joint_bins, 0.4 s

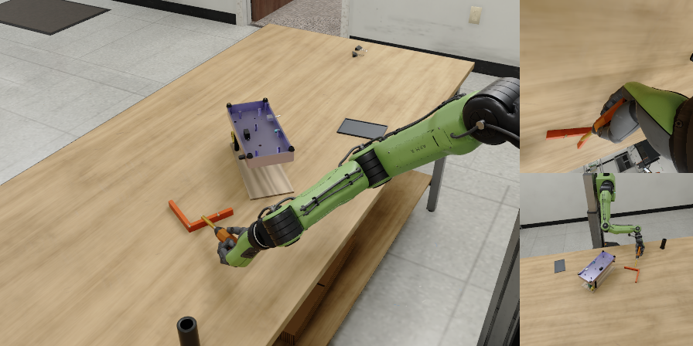R joints -2 47 95 -81 -54, 392 -595 62, -15 -96 -23, 57 10 -81, 21, tips 15 29 124, 23 64 125, 6 66 125, -10 43 56. Torso joints 663. Base. Camera 951 194 937, -53 -62 -58, -75 67 -4

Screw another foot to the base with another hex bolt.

132 123 134 114 119 18 128 128 128 128 128 128 128 128 128 128 128 128 128 128 128 128
